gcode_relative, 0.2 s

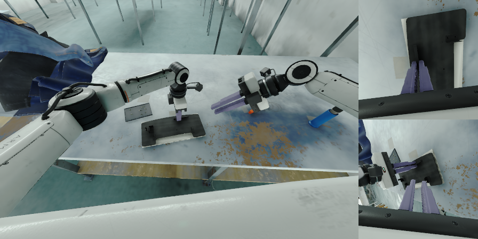R 453 -194 156, 19 69 -70, -41 -59 -69, 16. L 521 -44 27, 0 0 -100, -100 -10 0, 6. Base. Head -6 54. Camera 143 -8 531, 59 -6 -81, -10 -99 0

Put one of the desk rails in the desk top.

T2 G91 G1 X0.0 Y0.0 Z0.0 A0.0 B0.0 C0.0 S19.9
